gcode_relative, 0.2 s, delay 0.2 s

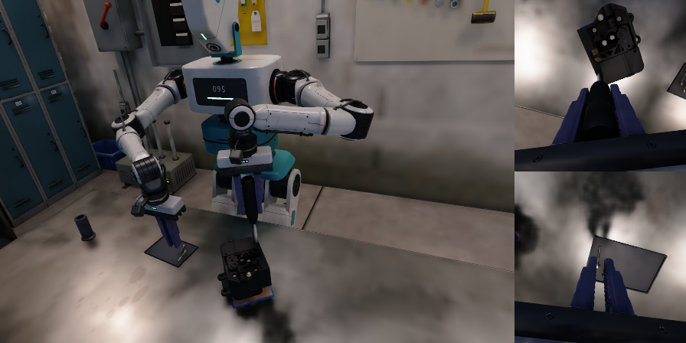R 518 -1 74, -9 0 -100, 1 -100 0, 12. L 459 240 206, 0 1 -100, 43 -90 -1, 33. Base. Camera 1073 581 703, -78 -40 -48, -41 91 -9

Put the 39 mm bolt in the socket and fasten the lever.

T1 G91 G1 X-0.7 Y-0.2 Z-5.9 A0.1 B-0.8 C0.0 S12.2
T2 G91 G1 X-0.2 Y0.4 Z3.4 A0.0 B0.0 C0.0 S0.3
